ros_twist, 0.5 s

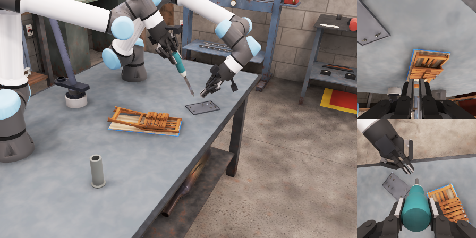R 497 73 315, 47 23 -85, 1 -97 -25, 34. L 614 149 152, -55 -34 -76, 50 -87 3, 8. Camera 1077 -1069 772, -38 78 -51, 89 45 3

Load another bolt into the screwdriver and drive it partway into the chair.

right_twist: {linear: {x: -0.023, y: -0.101, z: 0.037}, angular: {x: -0.33, y: 0.25, z: 0.40}}
right_gripper: {position: 0.000}
left_twist: {linear: {x: -0.030, y: 0.124, z: -0.012}, angular: {x: -0.21, y: -0.91, z: -0.77}}
left_gripper: {position: 0.009}
